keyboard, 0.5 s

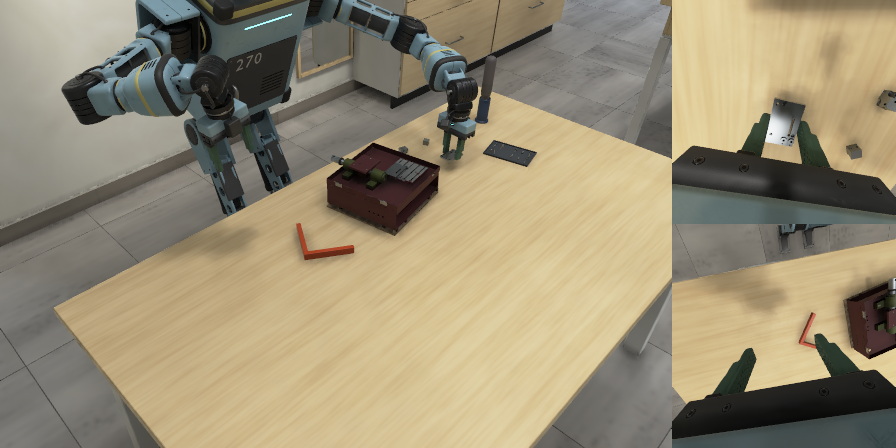R -240 721 1169, 12 99 11, 69 -16 71, 82. L 361 960 1569, -2 100 -2, -65 0 76, 39. Base. Camera 1768, 0 62 78, 100 0 0

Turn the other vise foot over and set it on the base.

R> d71 r4 w90 i18 q4 l22 z8 L> a86 r57 s30 k15 e2 j14 x10
